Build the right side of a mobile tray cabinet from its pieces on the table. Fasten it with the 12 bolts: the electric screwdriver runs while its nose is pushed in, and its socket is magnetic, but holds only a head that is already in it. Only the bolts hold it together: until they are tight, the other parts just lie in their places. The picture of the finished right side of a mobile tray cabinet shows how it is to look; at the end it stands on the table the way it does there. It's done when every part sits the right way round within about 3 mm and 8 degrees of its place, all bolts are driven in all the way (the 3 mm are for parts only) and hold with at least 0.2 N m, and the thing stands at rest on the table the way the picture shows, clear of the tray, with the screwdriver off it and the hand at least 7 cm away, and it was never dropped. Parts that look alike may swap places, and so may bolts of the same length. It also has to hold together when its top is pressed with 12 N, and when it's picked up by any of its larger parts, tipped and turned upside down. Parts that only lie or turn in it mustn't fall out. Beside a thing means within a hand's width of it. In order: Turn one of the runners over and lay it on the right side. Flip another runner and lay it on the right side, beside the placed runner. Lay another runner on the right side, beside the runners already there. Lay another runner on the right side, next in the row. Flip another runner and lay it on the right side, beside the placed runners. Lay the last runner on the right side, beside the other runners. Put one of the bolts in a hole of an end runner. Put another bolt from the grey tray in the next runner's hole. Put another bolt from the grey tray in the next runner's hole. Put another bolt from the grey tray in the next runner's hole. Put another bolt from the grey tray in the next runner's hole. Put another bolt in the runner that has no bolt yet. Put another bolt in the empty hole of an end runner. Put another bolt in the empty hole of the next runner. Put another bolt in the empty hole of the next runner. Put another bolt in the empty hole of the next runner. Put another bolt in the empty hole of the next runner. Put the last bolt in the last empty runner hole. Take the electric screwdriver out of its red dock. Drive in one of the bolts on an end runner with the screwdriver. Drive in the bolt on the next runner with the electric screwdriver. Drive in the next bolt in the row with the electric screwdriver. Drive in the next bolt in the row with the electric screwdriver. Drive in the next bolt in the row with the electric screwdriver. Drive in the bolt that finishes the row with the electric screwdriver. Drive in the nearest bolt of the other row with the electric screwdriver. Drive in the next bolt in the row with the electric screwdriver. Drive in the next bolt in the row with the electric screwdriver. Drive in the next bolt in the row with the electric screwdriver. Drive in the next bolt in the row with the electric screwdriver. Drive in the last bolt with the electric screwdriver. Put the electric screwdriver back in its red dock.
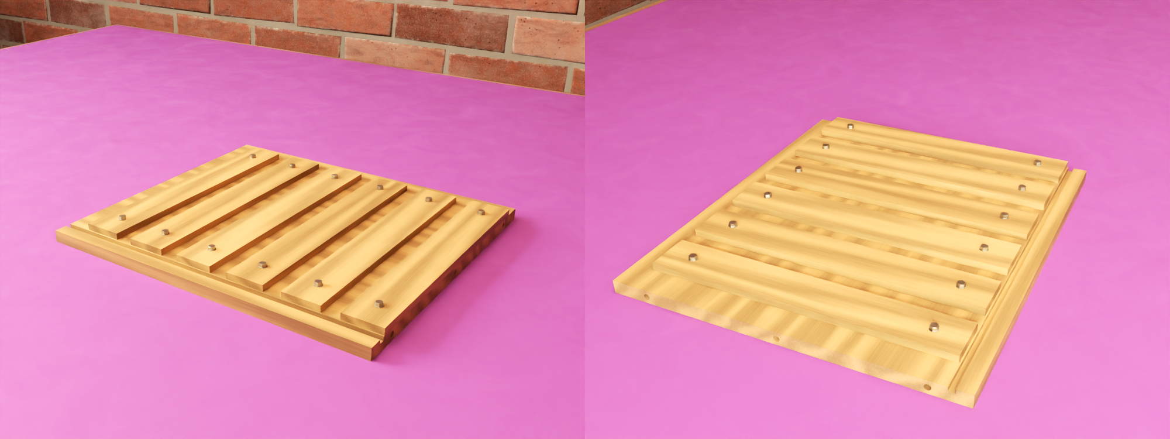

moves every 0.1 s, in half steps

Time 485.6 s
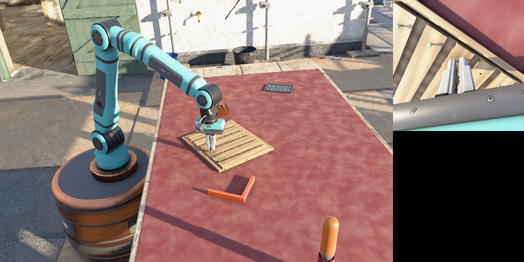C529 R497700564497600493403499525006

R499504507454500511500
R501502506454500511500
R501502506454500511500
R503500505464500509500
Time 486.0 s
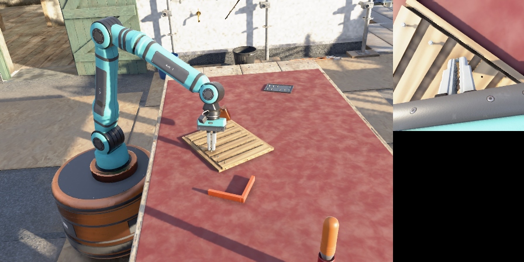C529 R497701565491595469403499525006

R502500504476500505500
hold
hold
hold
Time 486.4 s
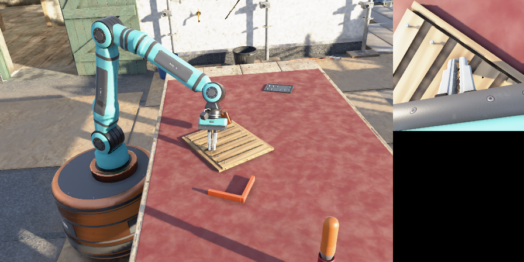C529 R498701565489591459403499525006

hold
hold
hold
hold
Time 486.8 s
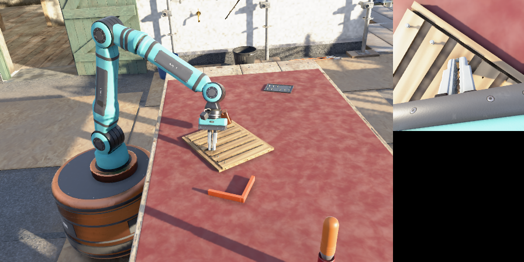C529 R498701565489591459403499525006

hold
hold
hold
hold
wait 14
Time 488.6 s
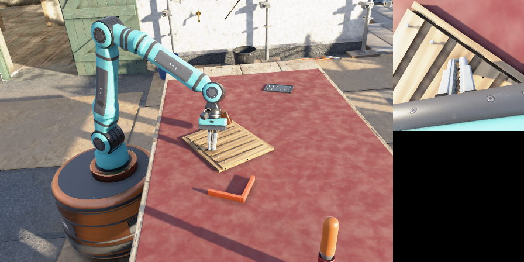C529 R498701565489591459403499525006

hold
hold
hold
hold
hold
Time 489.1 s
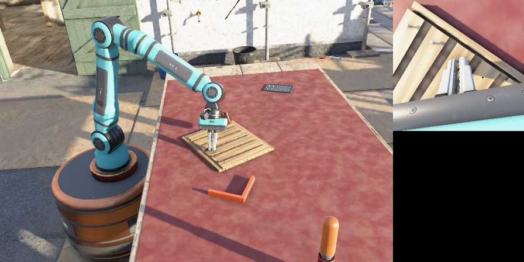C529 R498701565489591459403499525006

hold
hold
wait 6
R499498503500500500515
R501498502500500500503
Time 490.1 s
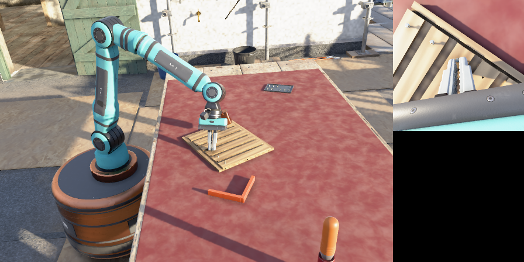C529 R498701565489590459403499525010

R501498502500498500505
hold
R499490503
R498478505
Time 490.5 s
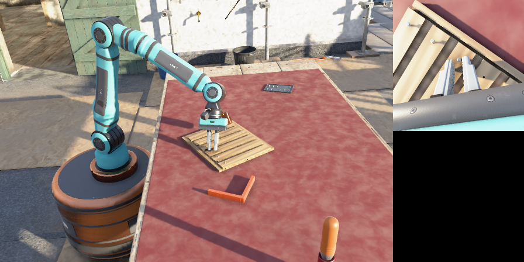C529 R498702565489590459403499524015

R500464509
R502456513
R502458513
R500468509
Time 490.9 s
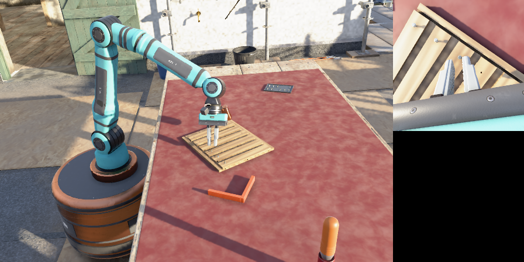C529 R498697567489591459403499524015

R498480505
hold
hold
hold
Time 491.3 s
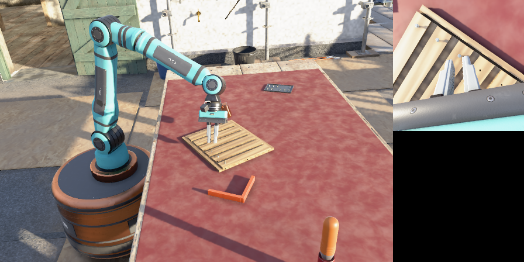C529 R498694567489591459403499524015

hold
hold
hold
hold
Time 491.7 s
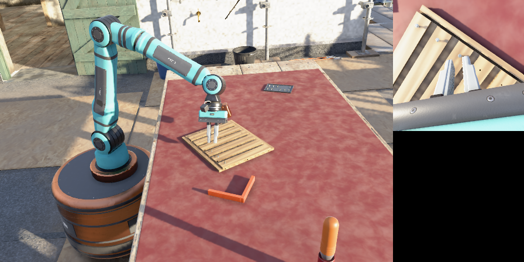C529 R498694567489591459403499524015

hold
hold
hold
hold
